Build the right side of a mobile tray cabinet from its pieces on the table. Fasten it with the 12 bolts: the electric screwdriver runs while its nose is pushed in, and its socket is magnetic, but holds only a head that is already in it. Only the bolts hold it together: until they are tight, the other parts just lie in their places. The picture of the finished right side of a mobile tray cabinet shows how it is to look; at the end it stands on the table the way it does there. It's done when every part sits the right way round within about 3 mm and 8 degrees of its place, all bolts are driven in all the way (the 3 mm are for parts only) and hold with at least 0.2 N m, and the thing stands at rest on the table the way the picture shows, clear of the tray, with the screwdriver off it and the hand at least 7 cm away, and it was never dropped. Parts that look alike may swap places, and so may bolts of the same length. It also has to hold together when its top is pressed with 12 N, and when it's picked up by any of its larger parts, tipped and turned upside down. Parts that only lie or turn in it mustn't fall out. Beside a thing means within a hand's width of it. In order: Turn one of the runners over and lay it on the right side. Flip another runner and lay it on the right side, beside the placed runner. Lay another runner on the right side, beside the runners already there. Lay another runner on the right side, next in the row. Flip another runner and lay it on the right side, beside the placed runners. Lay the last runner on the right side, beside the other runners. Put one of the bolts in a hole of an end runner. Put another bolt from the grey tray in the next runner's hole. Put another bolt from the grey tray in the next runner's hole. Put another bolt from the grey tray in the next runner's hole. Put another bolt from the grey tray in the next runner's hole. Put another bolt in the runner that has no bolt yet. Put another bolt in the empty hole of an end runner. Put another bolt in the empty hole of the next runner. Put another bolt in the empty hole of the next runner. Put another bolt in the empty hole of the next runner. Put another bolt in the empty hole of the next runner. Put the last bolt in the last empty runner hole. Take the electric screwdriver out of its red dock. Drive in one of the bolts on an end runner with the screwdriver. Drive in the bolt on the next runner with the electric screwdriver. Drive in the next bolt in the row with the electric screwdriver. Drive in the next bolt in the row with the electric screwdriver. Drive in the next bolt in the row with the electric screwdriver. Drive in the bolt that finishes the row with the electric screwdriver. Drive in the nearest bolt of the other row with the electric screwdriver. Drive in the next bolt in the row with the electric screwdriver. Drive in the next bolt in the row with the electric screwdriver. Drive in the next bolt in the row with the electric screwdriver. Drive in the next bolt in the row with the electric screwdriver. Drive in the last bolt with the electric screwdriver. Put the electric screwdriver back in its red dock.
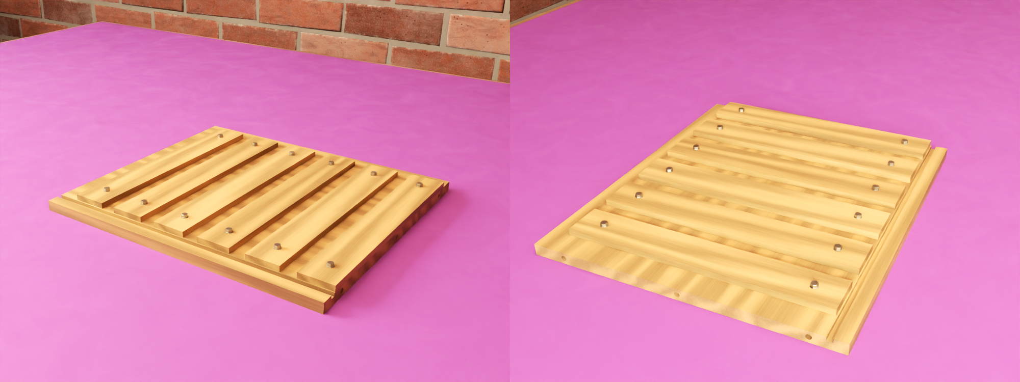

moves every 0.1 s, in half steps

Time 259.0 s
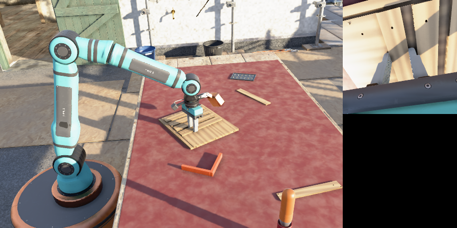C529 R508704571500600498449501586033

R499500498500506500500
hold
R499500498500506500500
hold
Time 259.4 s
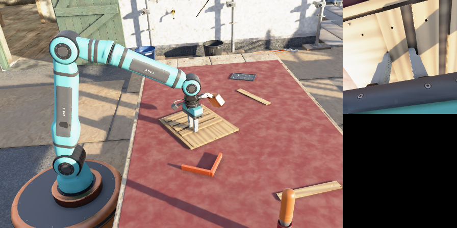C529 R508704570499600498451501587033

R498498501500500500500
R498500501500498500500
R498500501500496500500
hold
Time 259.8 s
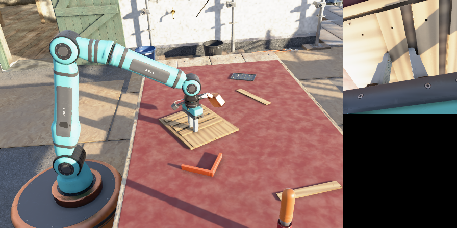C529 R508704570499600499451501587033

R498498501500500500500
hold
R498500501
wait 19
R498500501500500500504
hold
R498500501500500500514
R498498501500500500507
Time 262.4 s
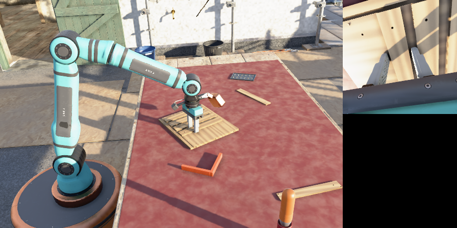C529 R508704570499600499451501587043

hold
R498496501
R497488499
R496466500
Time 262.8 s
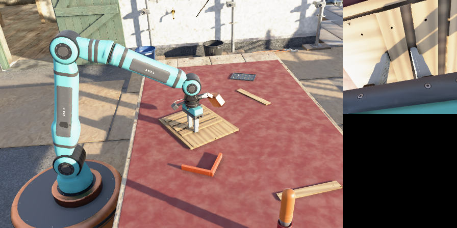C529 R508704571499600499451501587040

R492438497
R486410494
R480398492
R479408490
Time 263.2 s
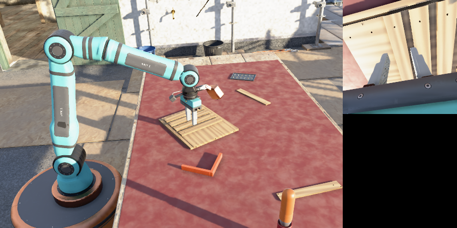C529 R506691570499600499451501587040

R483430493
R490456494
R494476496
hold
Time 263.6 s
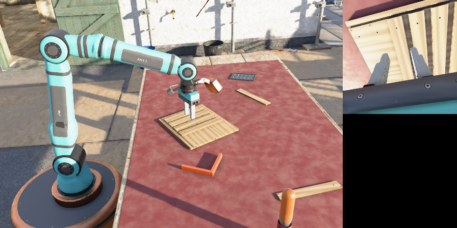C529 R504684569499600499451501587040

hold
hold
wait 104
B500492500
B500477500
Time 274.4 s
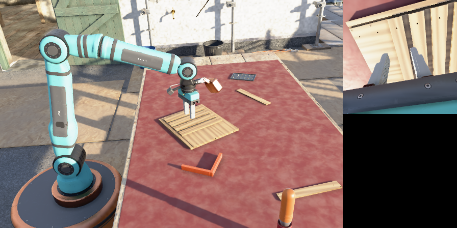C529 R504684569499600499451501587040

B500460500
B500451501
B501450501
B501459500
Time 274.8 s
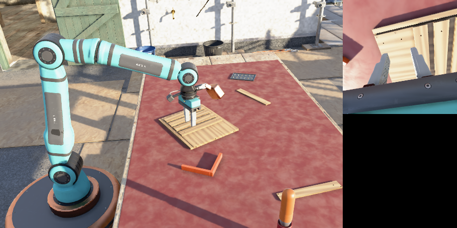C529 R504684550499600499451501587040

B500475500
hold
R498496505
hold
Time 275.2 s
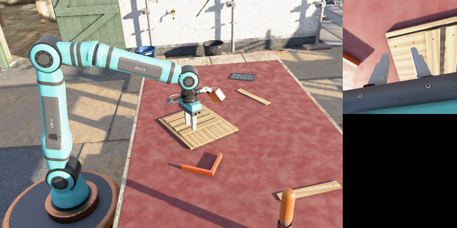C529 R504684544499600499451501587040

hold
hold
hold
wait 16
R499498498500500500503
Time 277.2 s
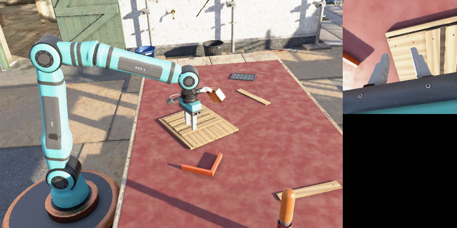C529 R504684544499600499451501587040

R506496490
R519496480500502500506
R541494456500504500500
R562494431500508500506
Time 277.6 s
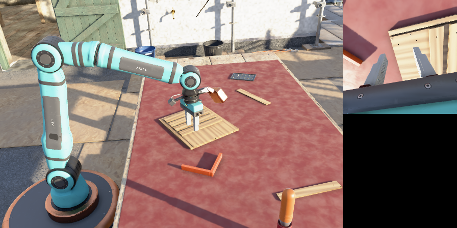C529 R506684543499600499452501587049

R582496408500510500500
R591496395500510500505
R595496389499510498500
R592494388499510498503
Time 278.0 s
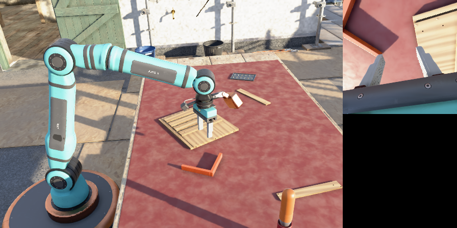C529 R520683527499600499456500590060

R589492391499510498500
R588490394499510498504
R590490398499510498500
R593488399497510499503
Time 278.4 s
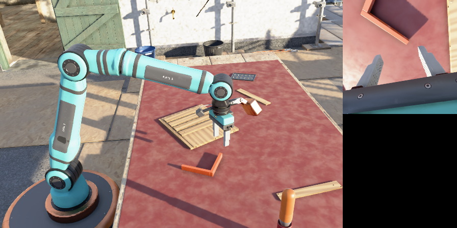C529 R535682511499600499462500592067

R594490396497510499500
R595490393497510499503
R593492390499510498500
R591490391500510500500
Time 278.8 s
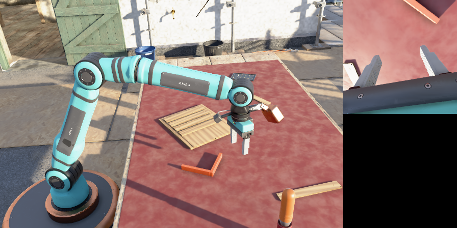C529 R550681494499600499467501594073

R591490391500512500500
R594490391499512498500
R595490391499512498500
R595490393499510498506
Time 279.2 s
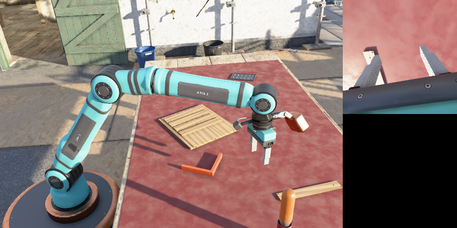C529 R565680477499600499473500596073

R591490395497510499500
R586490399497510499497
R570492416
R552494439500506500500
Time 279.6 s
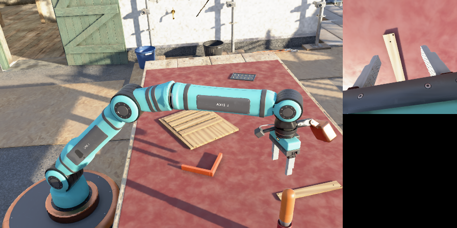C529 R579679461499600499478501598077

R532494464
R516494483
R508494494
hold
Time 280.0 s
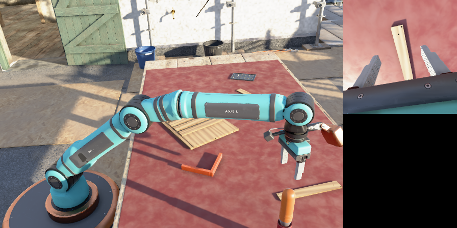C529 R583679456499600499480501598077

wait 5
R496496502
hold
hold
hold
hold
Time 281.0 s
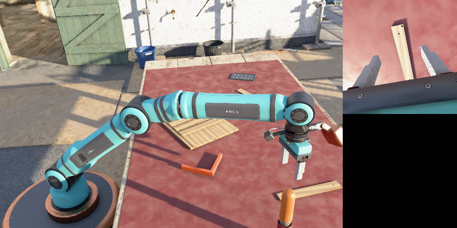C529 R583678456499600499480501598077

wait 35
R501504502499500498495
R506518504
R516542505500500500485
R526570507
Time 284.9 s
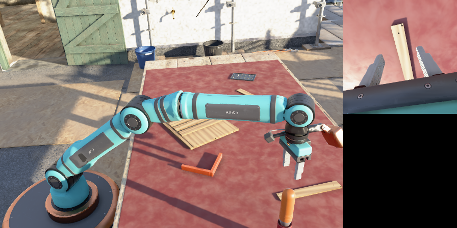C529 R584680456500600499480501598061

R536594509500502500489
R540608509
R538604508499502498497
R529588508
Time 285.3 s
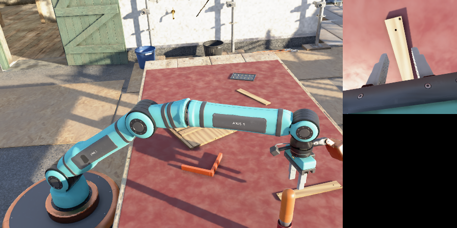C529 R590696457500600499480501598044

R517568507
R507542505
R501524502
R498512501
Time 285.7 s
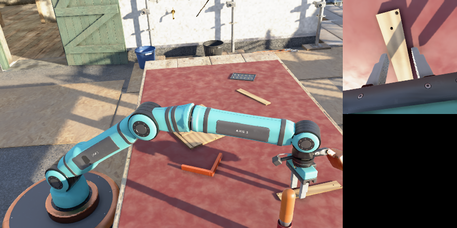C529 R593705458500600499481501598044

R498506501
hold
R499502503
hold
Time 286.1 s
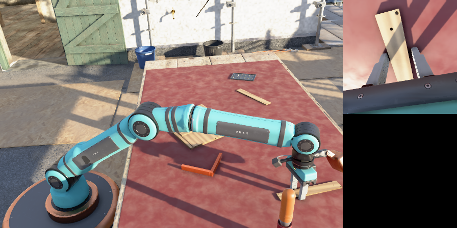C529 R593707458500600499481501598044

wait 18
R498498501
hold
R498496501
R498494501
R500494500498500501503
R498494501498500501503
R498494501500500500495
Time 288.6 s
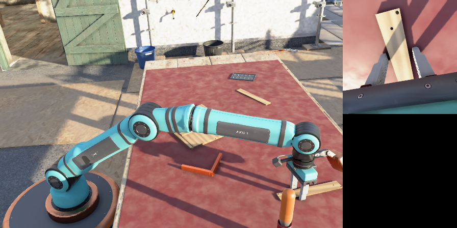C529 R593707458500600499480501598047

hold
R498494501500500500491
R498496501
hold
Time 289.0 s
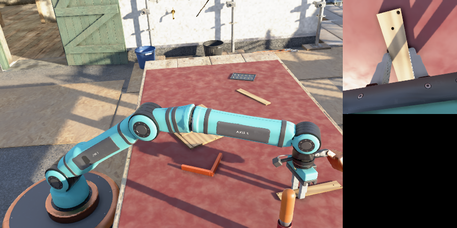C529 R593706458500600499480501598034

hold
R498496501500500500490
hold
R498496501500500500490
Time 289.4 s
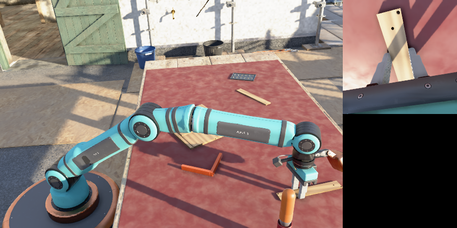C529 R593706458499600499480501598033

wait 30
R497496504
R496488504
R489476505
R470458512
R449444523
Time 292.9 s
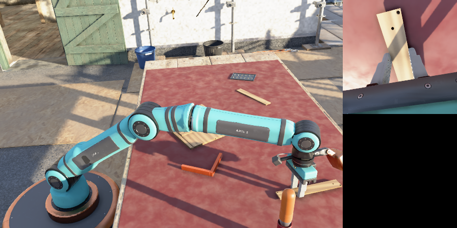C529 R592704458499600499480501598033

R421444534
R399454543
R383466547
R374474548
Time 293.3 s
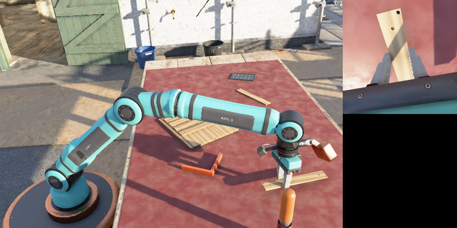C529 R581698463499600499480501598033

R379482544
R392494540
R418514532
R443534524
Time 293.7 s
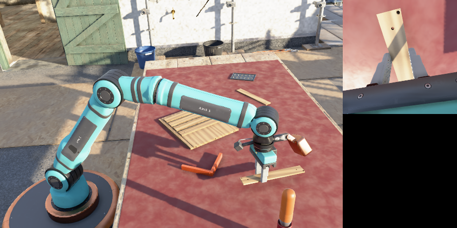C529 R561696470500600499480501598033

R466546517
R485548510
R492540506
R497530504
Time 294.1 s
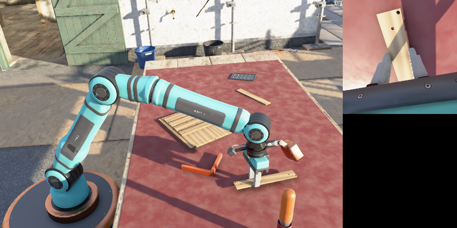C529 R557703471499600499480501598033

R497520504
R499510503
hold
R498500501
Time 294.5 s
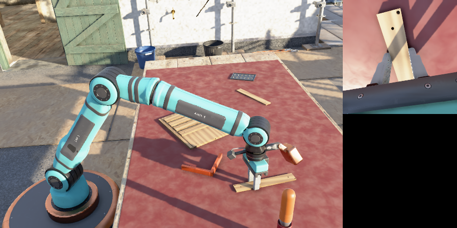C529 R557707472499600499480501598033

hold
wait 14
R496498502500500500514
R496498502500500500508
R498498501500500500504
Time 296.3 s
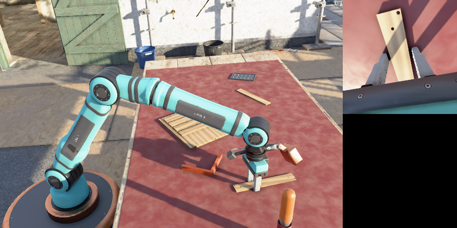C529 R557707472499600499480501598041

R499494503
R499492503500500500503
R496480502
R494462501500500500511
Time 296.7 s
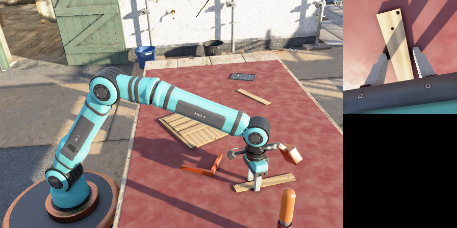C529 R557707472499600499480501598048

R483432497
R473404495499500498512
R462382494
R456374493500500500504
